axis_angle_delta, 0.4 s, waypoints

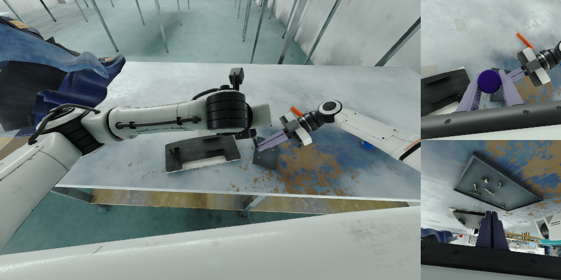R 438 -247 43, -7 78 -63, -100 -9 0, 2. L 441 -169 190, 52 -46 -72, -24 -89 40, 37. Base. Head -6 54. Camera 143 -8 532, 58 -6 -81, -10 -99 0

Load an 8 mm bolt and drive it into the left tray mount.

right position: 0.0 0.1 0.1; rotation: 0.96 -0.01 0.26 0.3; gripper: 0.0
left position: -0.1 -0.3 0.2; rotation: 0.02 -0.41 -0.91 13.6; gripper: 2.7
base: 0.0 0.0 0.0
